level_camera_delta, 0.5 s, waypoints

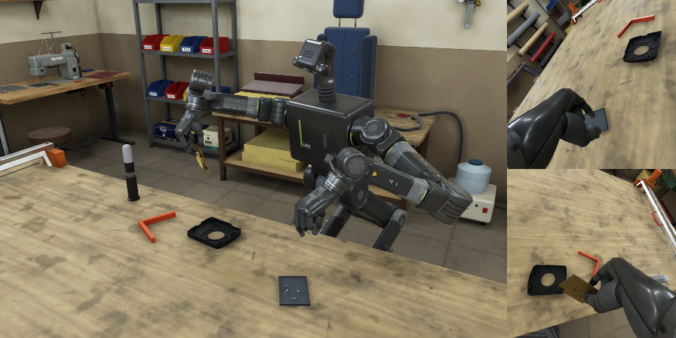R -193 476 1290, 31 95 0, -87 29 -40, 0, tips 16 36 124, 16 58 125, 6 45 63, -10 43 56, -22 41 51. L 140 599 986, 0 100 0, 97 0 24, 10, tips 15 -29 125, 15 -65 125, 7 -44 74, -10 -40 66, -21 -39 60. Base. Camera 734, -1 39 92, 100 2 0

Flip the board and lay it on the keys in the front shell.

R527550466507543488499t501510497i502489496m500500500r500500500l500500500 L500500500500500500500t500500500i500500501m500501500r500500500l500500500 B500500500
